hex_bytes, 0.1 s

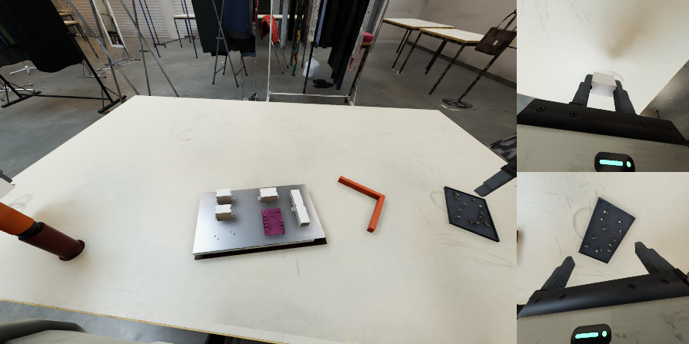R 590 323 257, 0 100 0, 99 0 12, 110. L -655 331 270, -2 100 0, 1 0 -100, 37. Base. Head 6 46. Camera 430, 0 72 69, 100 0 0

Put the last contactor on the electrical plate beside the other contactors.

8008008008008008000008D774B7A180380889FC06800800800800800
